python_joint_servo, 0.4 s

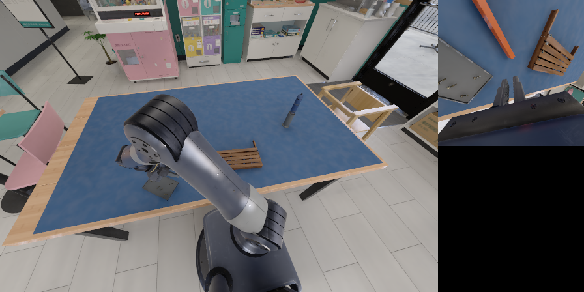R joints -53 46 84 -20 77 31, 350 263 70, 1 -56 -83, 52 -70 48, 12. Torso joints 430. Base. Camera 13 140 687, 59 -12 -80, -20 -98 0
arm.servo_j([-0.933, 0.811, 1.468, -0.351, 1.352, 0.544])
arm.gripper.move(0.012)
torso.move(0.430)
base.move(0.000, 0.000, 0.000)

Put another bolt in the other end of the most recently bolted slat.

arm.servo_j([-1.042, 0.912, 1.361, -0.439, 1.498, -0.014])
